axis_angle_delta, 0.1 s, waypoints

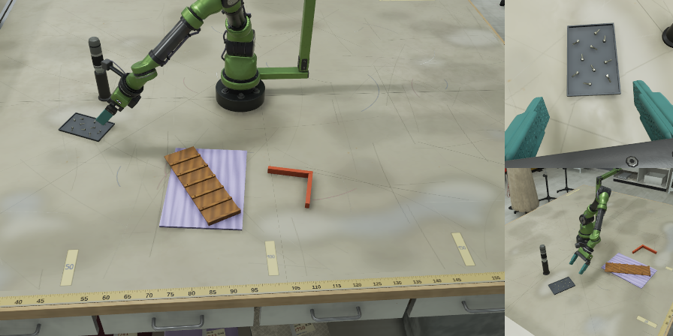R 193 -408 109, -26 -58 -77, -94 33 7, 94. Camera 1506 -97 1079, -73 7 -68, 8 100 2

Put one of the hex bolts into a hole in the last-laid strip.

position: -2.0 -3.2 -0.4; rotation: -0.86 -0.17 -0.48 8.3
